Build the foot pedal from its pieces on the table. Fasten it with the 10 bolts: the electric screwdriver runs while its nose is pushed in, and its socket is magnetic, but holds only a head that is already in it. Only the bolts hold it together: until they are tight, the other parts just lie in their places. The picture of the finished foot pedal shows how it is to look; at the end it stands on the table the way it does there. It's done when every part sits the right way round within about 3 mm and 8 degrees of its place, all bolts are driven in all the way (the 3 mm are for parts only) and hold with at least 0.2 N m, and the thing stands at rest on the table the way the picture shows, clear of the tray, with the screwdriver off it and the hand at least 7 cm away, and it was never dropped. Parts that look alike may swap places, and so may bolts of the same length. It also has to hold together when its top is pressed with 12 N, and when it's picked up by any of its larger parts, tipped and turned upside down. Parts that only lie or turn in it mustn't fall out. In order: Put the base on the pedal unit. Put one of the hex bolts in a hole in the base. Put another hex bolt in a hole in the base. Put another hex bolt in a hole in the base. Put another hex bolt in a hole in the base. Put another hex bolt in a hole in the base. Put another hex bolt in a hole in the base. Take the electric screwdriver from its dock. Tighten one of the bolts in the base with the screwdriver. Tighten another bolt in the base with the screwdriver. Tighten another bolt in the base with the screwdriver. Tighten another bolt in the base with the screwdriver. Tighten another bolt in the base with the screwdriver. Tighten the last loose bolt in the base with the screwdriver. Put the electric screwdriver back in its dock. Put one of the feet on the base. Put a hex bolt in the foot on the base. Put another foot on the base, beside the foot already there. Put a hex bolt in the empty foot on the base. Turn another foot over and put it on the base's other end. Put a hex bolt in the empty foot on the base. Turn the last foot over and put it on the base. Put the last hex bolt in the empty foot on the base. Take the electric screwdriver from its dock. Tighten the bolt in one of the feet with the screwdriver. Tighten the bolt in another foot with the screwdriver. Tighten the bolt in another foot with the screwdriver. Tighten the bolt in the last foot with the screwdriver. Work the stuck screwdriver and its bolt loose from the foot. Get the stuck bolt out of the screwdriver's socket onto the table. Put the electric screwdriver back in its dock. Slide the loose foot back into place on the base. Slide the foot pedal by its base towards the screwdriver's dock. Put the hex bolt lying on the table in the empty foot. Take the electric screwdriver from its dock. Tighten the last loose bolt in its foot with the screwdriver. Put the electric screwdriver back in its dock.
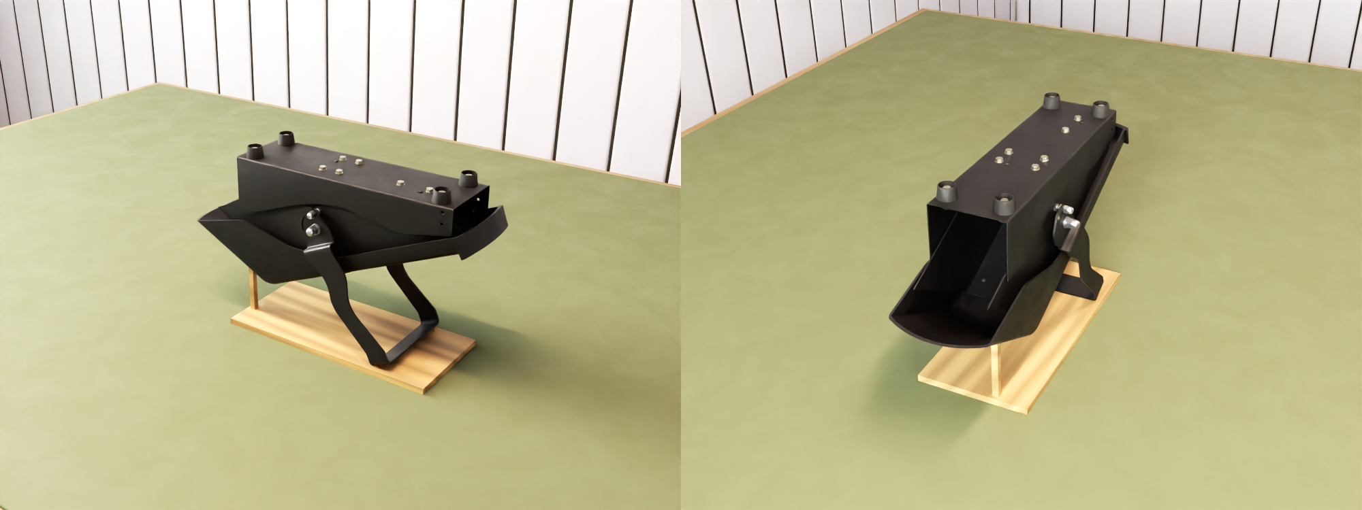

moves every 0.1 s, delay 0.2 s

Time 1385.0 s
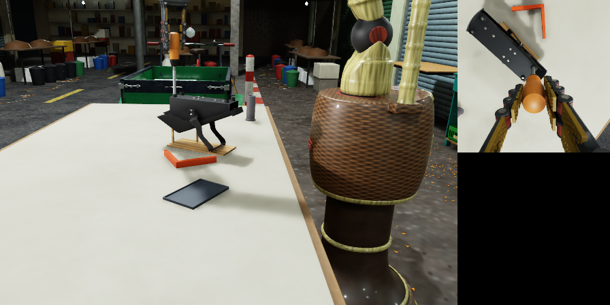C518 R457512572494600504407496463036e559409569

hold
hold
hold
hold
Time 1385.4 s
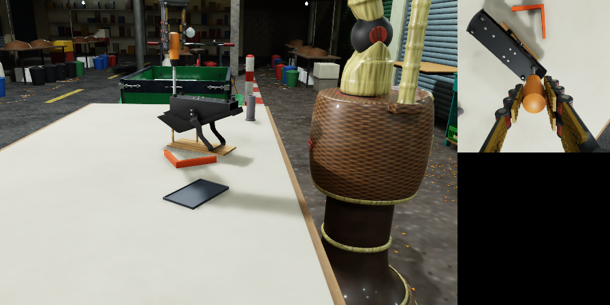C518 R457512572494600504407496463036e559409569

hold
hold
hold
hold
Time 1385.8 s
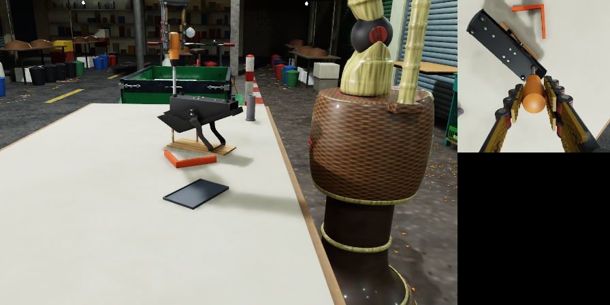C518 R457512572494600504407496463036e559409569

hold
hold
hold
hold
